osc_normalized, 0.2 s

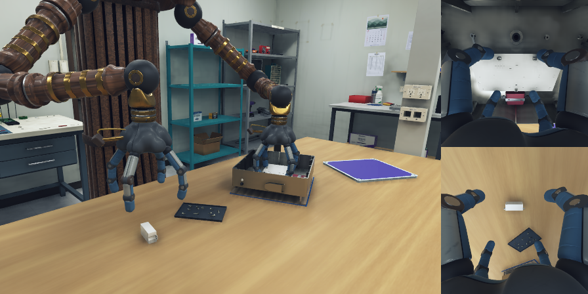R 583 -319 897, 0 0 -100, -54 84 0, 163, tips 0 -91 179, 91 0 179, 0 91 178, -91 0 179. L 602 245 827, 0 1 -100, -93 38 0, 125, tips 0 75 179, 73 5 179, -4 -70 179, -72 -3 179. Base. Camera 1220 -706 1198, -67 70 -25, 72 70 1

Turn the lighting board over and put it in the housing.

[0.000, 0.000, 0.000, 0.000, 0.000, 0.000, -0.66, 0.000, 0.000, 0.000, 0.000, 0.000, 0.000, 0.000, 0.000, 0.000, 0.000, 0.000, 0.000, 0.007, -0.002, -0.024, 0.000, 0.001, 0.007, -0.13, 0.000, 0.000, 0.000, 0.000, 0.000, 0.000, 0.000, 0.000, 0.000, 0.000, 0.000, 0.000, 0.000, 0.000, 0.000]
